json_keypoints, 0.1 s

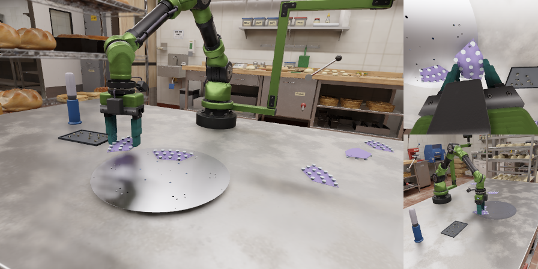R 464 -90 50, 0 1 -100, 23 -97 -1, 56. Camera 933 319 263, -88 -36 -30, -39 92 5
{"arm": {"points": [464.5, -90.9, 169.6, 455.7, -53.3, 49.8, 473.0, -127.3, 49.4]}}

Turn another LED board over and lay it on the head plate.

{"arm": {"points": [509.2, -58.8, 169.6, 492.8, -25.3, 49.7, 527.1, -90.7, 49.5]}}
